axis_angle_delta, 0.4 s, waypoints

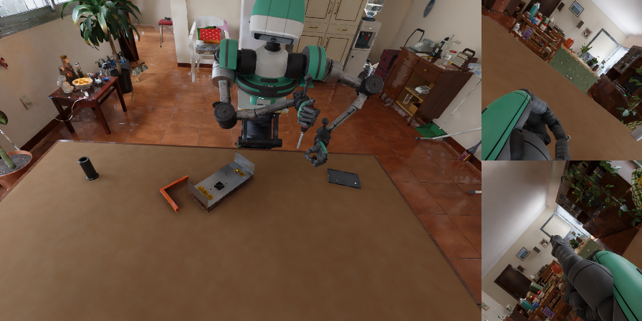R 494 151 1129, 79 60 9, 59 -80 14, 0, tips 66 94 80, 21 36 68, 5 32 57, -11 29 53, -28 35 67. L 450 165 885, 46 -87 -19, -89 -46 -6, 0, tips 18 -39 106, 19 -52 108, 7 -43 71, -9 -41 63, -21 -39 57. Base. Camera 1157 -175 1515, -74 5 -68, 1 100 7

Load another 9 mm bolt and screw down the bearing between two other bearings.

right position: -0.1 0.0 0.0; rotation: -0.35 0.62 -0.70 0.7; thumb: -0.2 0.1 0.0; index: 0.0 0.1 -0.4; middle: 0.0 0.3 -0.1; ring: -0.1 0.2 -0.2; little: 0.0 0.1 -0.4
left position: 0.1 -4.3 1.0; rotation: -0.85 -0.52 0.09 17.8; thumb: 0.0 -0.1 -0.1; index: 0.0 0.1 -0.1; middle: 0.0 0.0 0.0; ring: 0.0 0.1 -0.1; little: 0.0 0.0 -0.1
base: 0.0 0.0 0.0
